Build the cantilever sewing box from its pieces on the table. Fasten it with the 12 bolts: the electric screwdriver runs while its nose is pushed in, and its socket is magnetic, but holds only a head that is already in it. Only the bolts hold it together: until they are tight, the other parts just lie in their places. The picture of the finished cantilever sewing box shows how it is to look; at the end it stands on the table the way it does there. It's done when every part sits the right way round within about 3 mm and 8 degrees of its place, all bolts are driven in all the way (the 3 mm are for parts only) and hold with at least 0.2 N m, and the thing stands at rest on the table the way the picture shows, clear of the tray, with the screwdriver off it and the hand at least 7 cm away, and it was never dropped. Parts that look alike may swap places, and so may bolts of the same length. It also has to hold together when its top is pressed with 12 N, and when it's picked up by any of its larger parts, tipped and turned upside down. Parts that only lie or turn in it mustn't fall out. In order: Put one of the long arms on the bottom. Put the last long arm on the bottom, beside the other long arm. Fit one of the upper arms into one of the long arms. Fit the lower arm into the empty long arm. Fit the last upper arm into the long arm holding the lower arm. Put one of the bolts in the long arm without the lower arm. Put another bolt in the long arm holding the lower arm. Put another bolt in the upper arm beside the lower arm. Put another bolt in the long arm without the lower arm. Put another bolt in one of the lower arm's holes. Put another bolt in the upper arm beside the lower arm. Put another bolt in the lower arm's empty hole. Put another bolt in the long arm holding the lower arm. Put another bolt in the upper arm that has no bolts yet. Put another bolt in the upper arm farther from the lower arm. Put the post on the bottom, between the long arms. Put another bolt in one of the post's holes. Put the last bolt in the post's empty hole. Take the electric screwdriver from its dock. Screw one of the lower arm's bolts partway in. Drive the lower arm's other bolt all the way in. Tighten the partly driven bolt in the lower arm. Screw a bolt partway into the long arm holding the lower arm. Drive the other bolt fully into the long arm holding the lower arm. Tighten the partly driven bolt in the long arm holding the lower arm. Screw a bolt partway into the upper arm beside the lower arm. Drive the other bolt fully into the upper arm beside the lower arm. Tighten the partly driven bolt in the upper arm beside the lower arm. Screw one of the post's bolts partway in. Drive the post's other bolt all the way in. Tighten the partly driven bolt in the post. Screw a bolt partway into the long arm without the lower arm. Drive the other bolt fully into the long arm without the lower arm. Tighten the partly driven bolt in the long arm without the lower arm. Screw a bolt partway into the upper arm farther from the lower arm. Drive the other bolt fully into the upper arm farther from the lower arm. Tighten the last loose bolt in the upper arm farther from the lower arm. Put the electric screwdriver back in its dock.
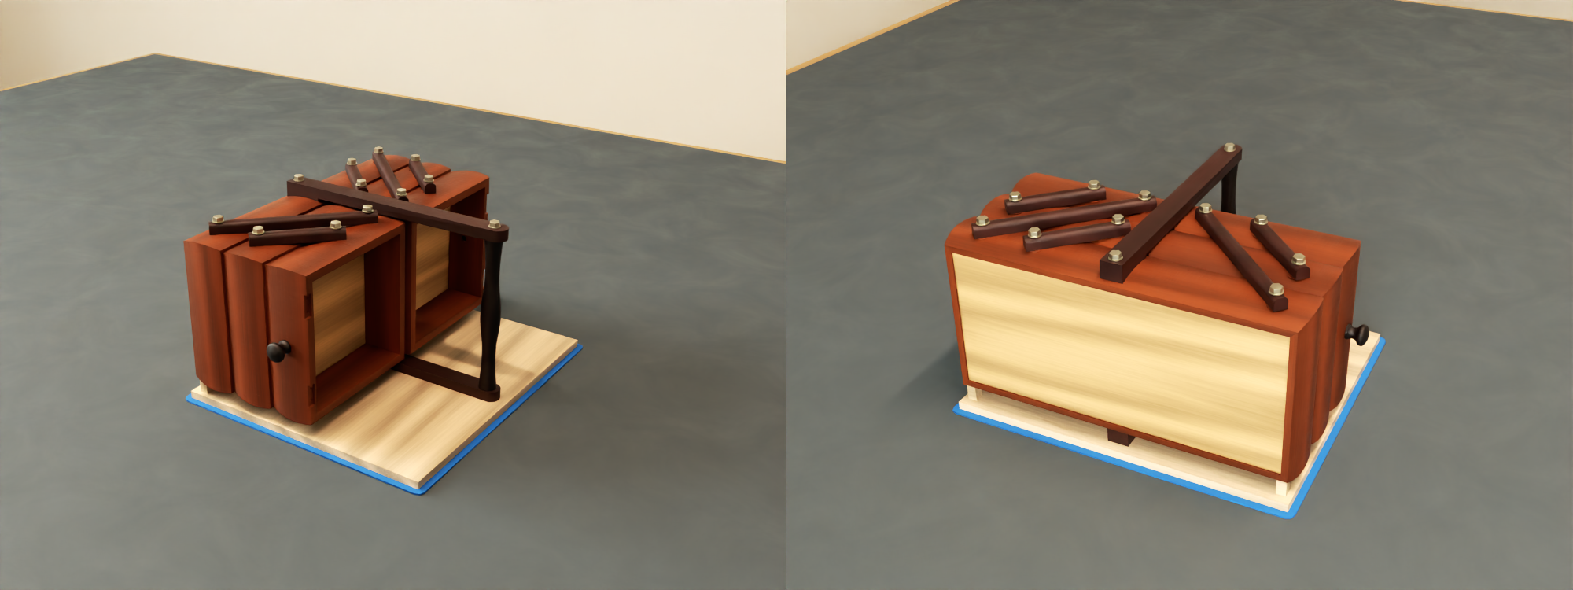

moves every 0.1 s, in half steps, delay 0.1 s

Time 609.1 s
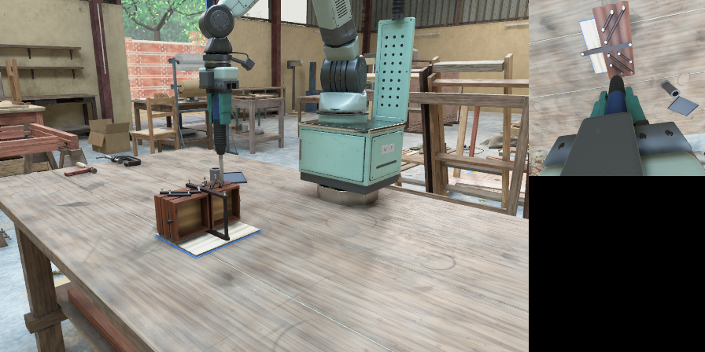C515 R473528492500600500429500570031e534422517

R500502498
R500502500
hold
R500500500
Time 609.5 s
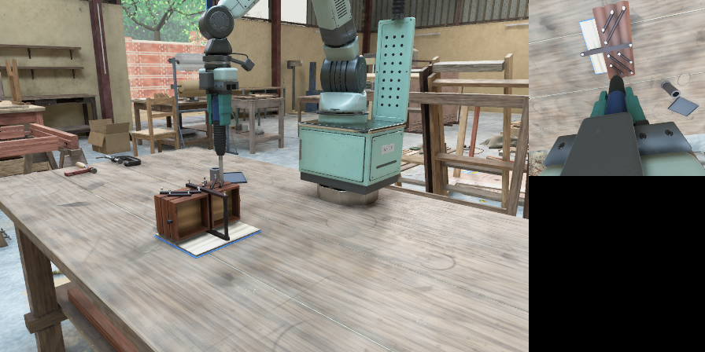C515 R473529492500600500429500570031e534422517

R500502500
hold
R500498500
hold
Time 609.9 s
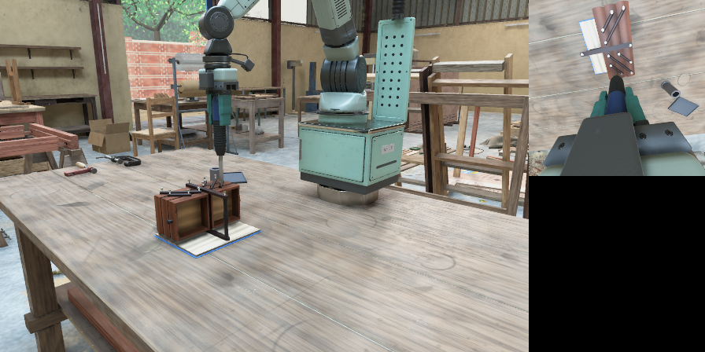C515 R473529492500600500429500570031e534422517

hold
hold
hold
hold
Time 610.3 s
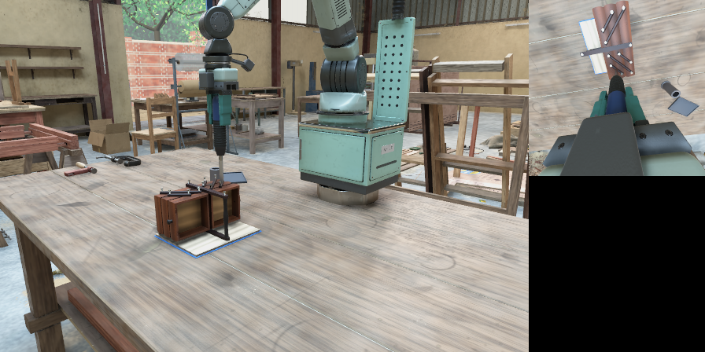C515 R473529492500600500429500570031e534422517

hold
hold
hold
hold
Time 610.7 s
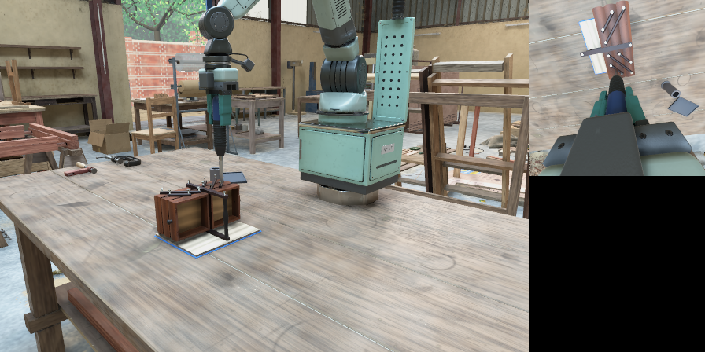C515 R473529492500600500429500570031e534422517

hold
hold
hold
hold
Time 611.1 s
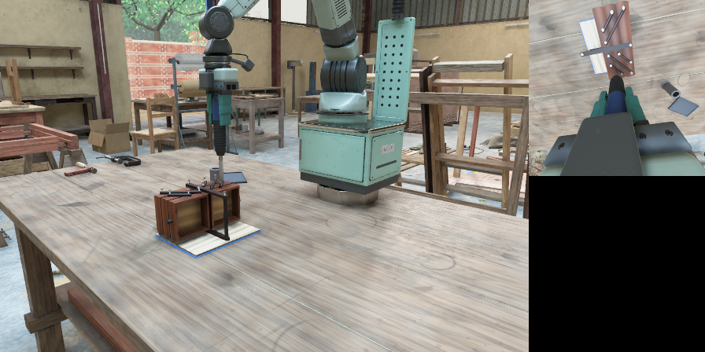C515 R473529492500600500429500570031e534422517

hold
hold
hold
hold
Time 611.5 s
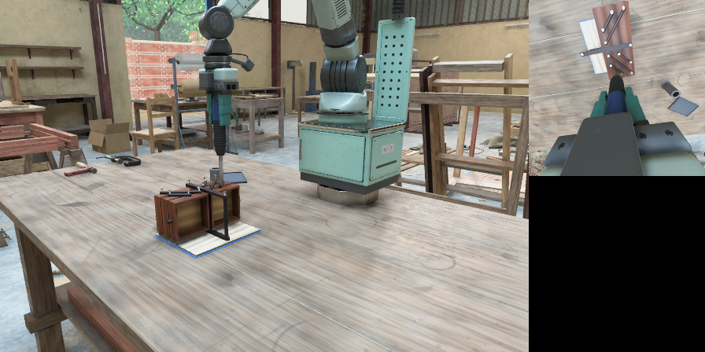C515 R473529492500600500429500570031e534422517

hold
hold
hold
hold
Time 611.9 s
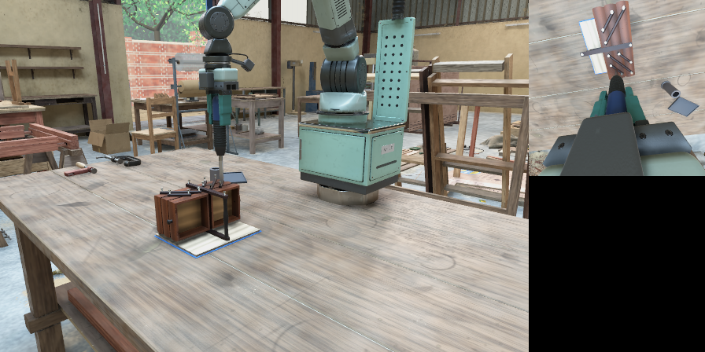C515 R473529492500600500429500570031e534422517

hold
hold
hold
hold
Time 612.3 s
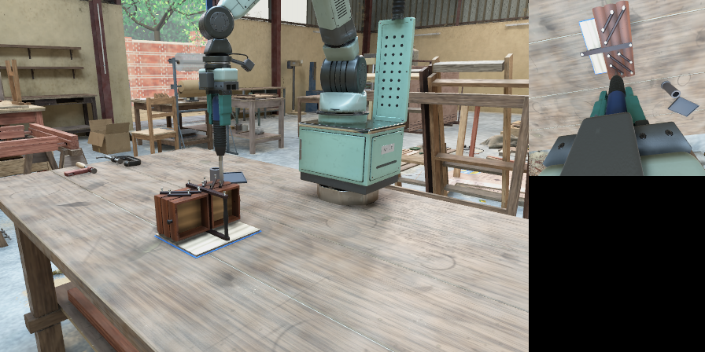C515 R473529492500600500429500570031e534422517

hold
hold
hold
hold
hold
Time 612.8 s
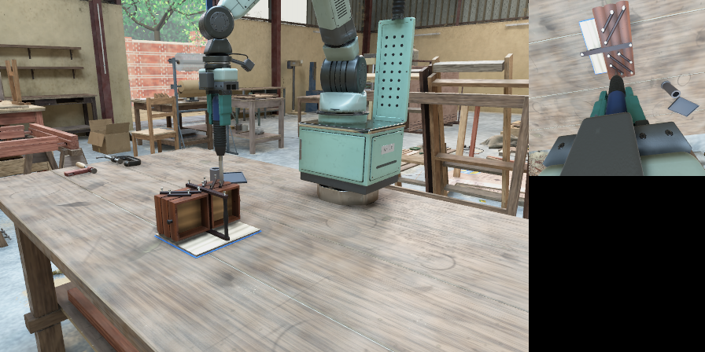C515 R473529492500600500429500570031e534422517

hold
hold
hold
hold
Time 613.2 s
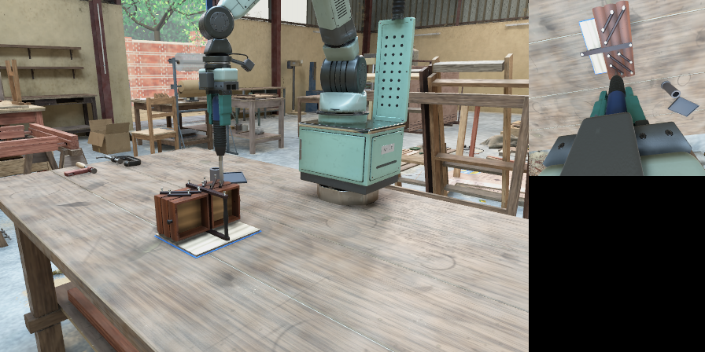C515 R473529492500600500429500570031e534422517

R500494500
R500486500
R500480502
R501480504
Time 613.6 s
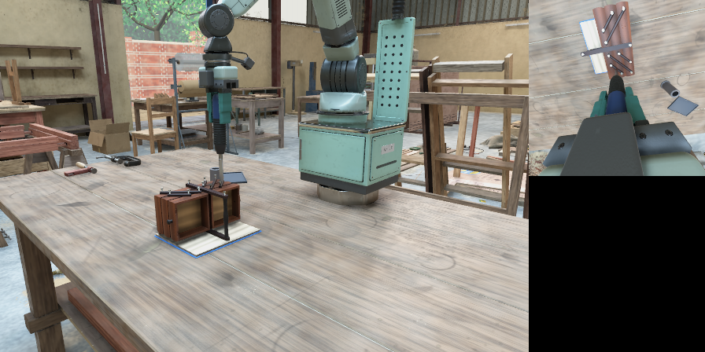C515 R473527492500600500429500570031e534422517

R499484506
R500490508
R500496508
hold
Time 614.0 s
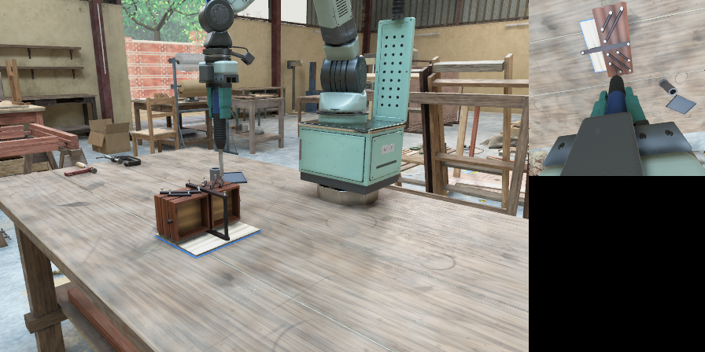C515 R473525493500600500429500570031e535420519

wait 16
R500498502
R501498504
R501500506
R500500508
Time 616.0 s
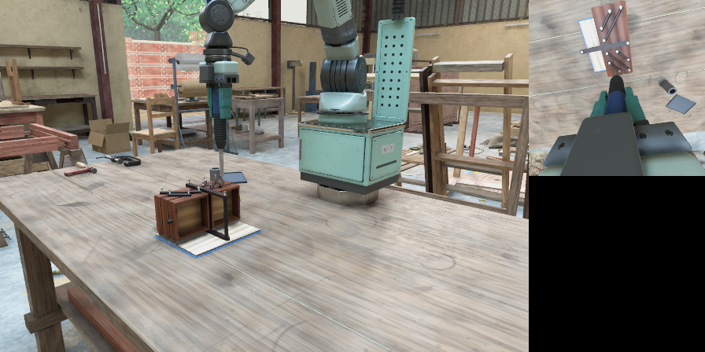C515 R473525494500600500429500570031e535420520

R500500508
R500500508
R500500508
R500500508
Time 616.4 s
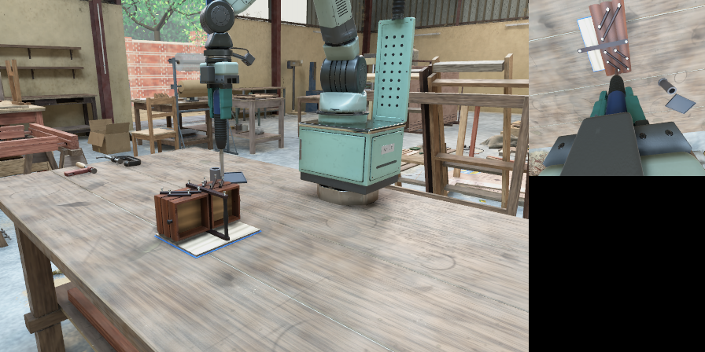C515 R473525496500600500429500570031e535420520

R502500508
R501500504
R500500502
R500502500
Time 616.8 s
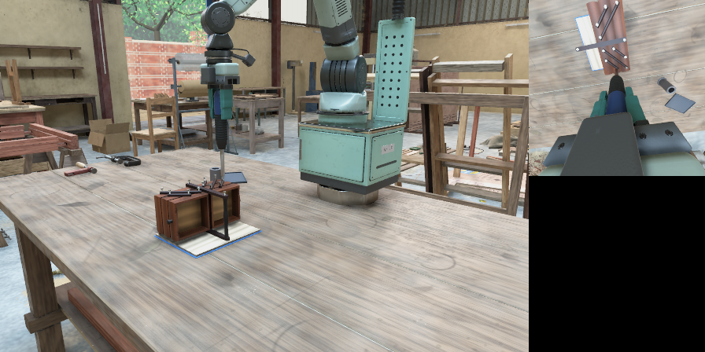C515 R473526497500600500429500570031e535420521

R500502500
hold
R500500500
R500500500
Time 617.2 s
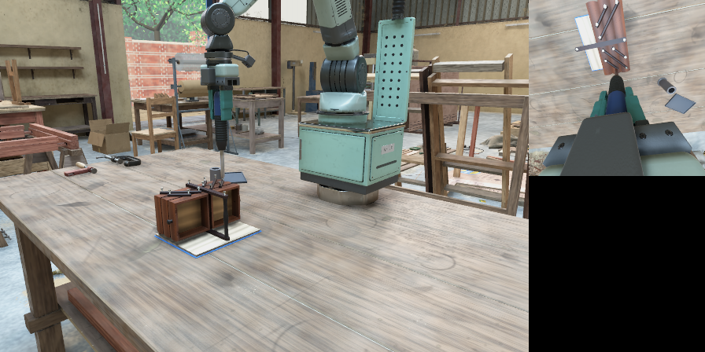C515 R473526497500600500429500570031e535420521

R500502500
hold
R500502500
R500498500
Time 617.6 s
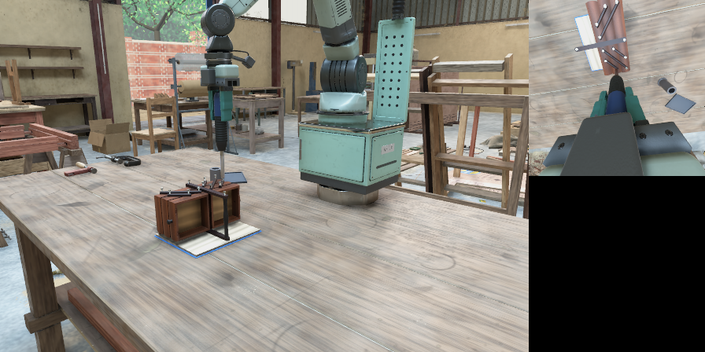C515 R473527497500600500429500570031e535420521

hold
hold
hold
hold
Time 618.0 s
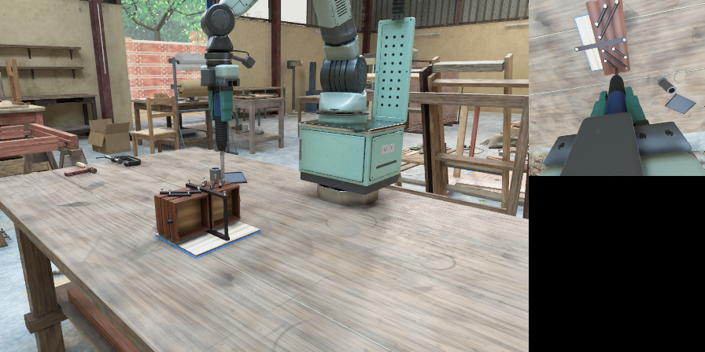C515 R473527497500600500429500570031e535420521

hold
hold
hold
hold
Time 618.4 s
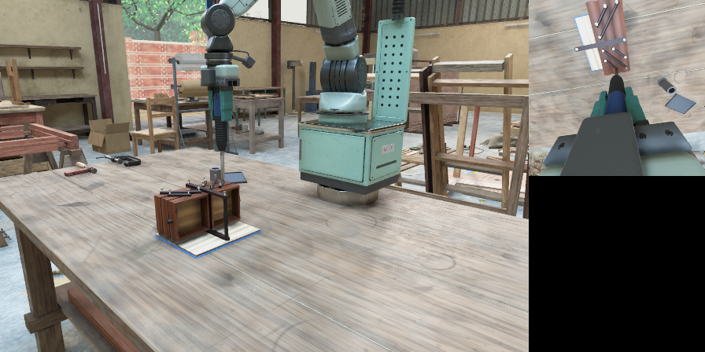C515 R473527497500600500429500570031e535420521

hold
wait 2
R500500500
hold
hold
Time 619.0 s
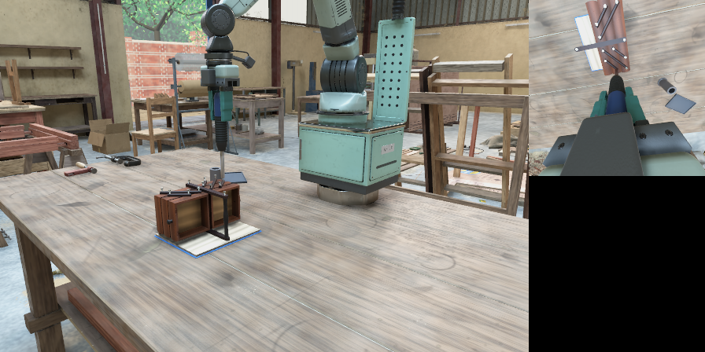C515 R473527497500600500429500570031e535420521

hold
hold
hold
hold
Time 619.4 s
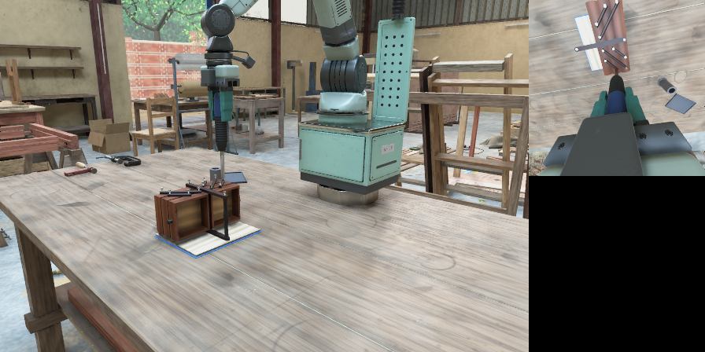C515 R473527497500600500429500570031e535420521

hold
hold
R500498500
R500496500
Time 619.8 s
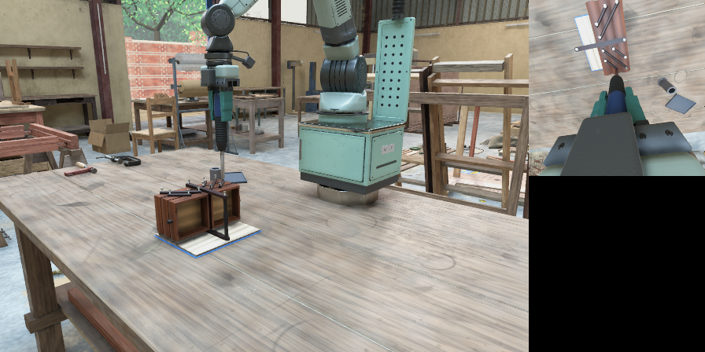C515 R473527497500600500429500570031e535420521

R498496500
hold
R499498502
R499500502
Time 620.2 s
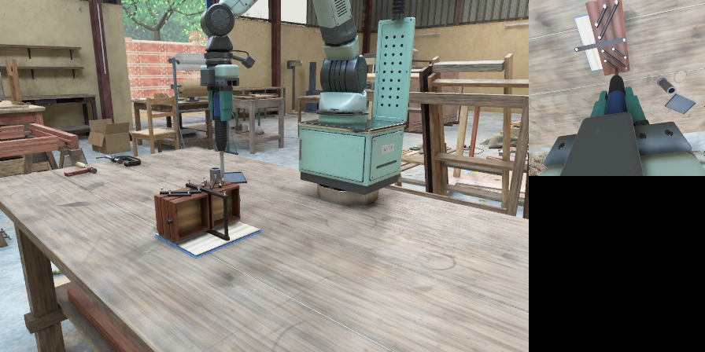C515 R473527497500600500429500570031e535420521

R498502500
hold
hold
hold
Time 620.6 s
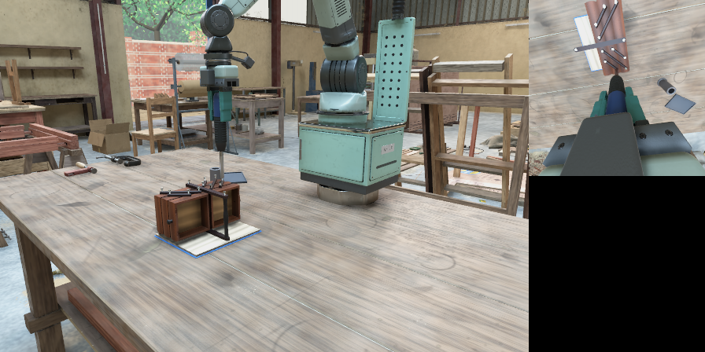C515 R473527497500600500429500570031e534420521

hold
hold
hold
hold
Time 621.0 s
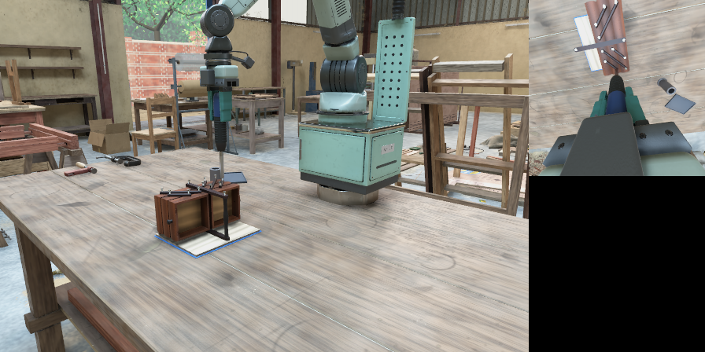C515 R473527497500600500429500570031e534420521

hold
R500502500
R500504500
R500506500
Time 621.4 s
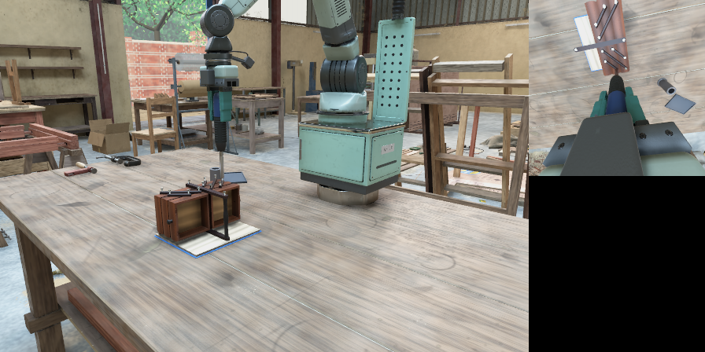C515 R473527497500600500429500570031e534420521

R500510500
hold
hold
hold
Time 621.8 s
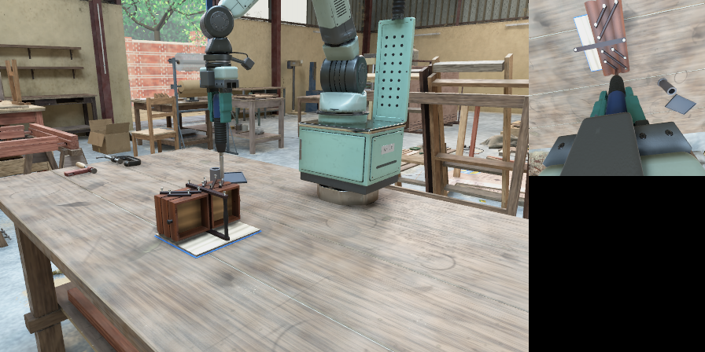C515 R473528497500600500429500570031e534420520

R502506500
hold
hold
R500506502
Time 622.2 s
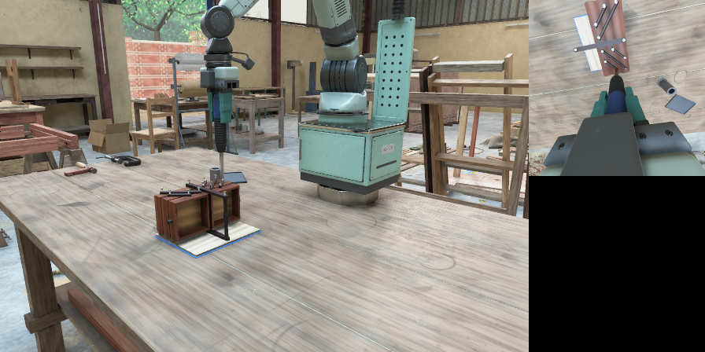C515 R473528497500600500429500570031e534420520

hold
hold
hold
hold
